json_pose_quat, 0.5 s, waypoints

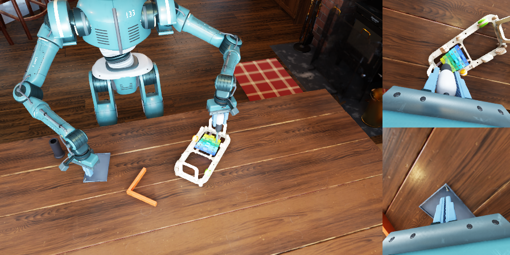R 497 -216 27, 0 0 -100, -62 -79 0, 2. L 476 349 168, 0 0 -100, 0 -100 0, 34. Base. Camera 1309 -23 1074, -66 20 -72, 26 96 2
{"right": {"position": [0.497, -0.216, 0.027], "rotation": [0.001, 0.945, -0.328, -0.002], "gripper": 0.002}, "left": {"position": [0.476, 0.349, 0.168], "rotation": [0.002, 1.000, 0.001, 0.000], "gripper": 0.034}, "base": [0.000, 0.000, 0.000]}

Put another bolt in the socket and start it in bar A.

{"right": {"position": [0.496, -0.216, 0.027], "rotation": [0.001, 0.946, -0.325, -0.001], "gripper": 0.000}, "left": {"position": [0.476, 0.349, 0.160], "rotation": [0.002, 1.000, 0.001, -0.002], "gripper": 0.000}}
